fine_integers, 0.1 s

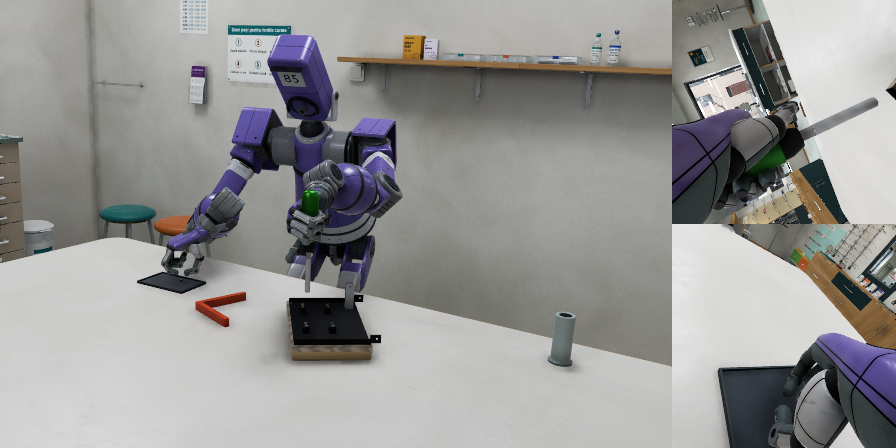R 574 -171 780, 8 -7 -99, 63 -77 10, 4, tips 18 33 107, 18 61 108, 6 44 74, -10 40 66. L 840 310 993, 59 73 -34, -75 65 11, 0, tips 66 -95 79, 21 -31 72, 5 -28 61, -10 -25 54. Base. Camera 2004 725 1324, -92 -31 -23, -33 94 4
57369,-17088,78029,28765,10218,797,427,1753,3310,10663,1802,6096,10774,617,4378,7447,-997,4045,6630,84046,30981,99270,-7516,18253,6706,0,6576,-9516,7885,2116,-3093,7216,493,-2799,6051,-1037,-2524,5376,0,0,0

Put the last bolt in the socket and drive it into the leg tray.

56862,-17381,76731,29019,9173,491,427,1758,3317,10663,1808,6062,10796,607,4395,7474,-993,4030,6562,84004,31009,99352,-7536,18291,6676,0,6469,-9547,7984,2171,-3111,6609,511,-3157,5875,-1139,-2890,5054,3,-1,-1
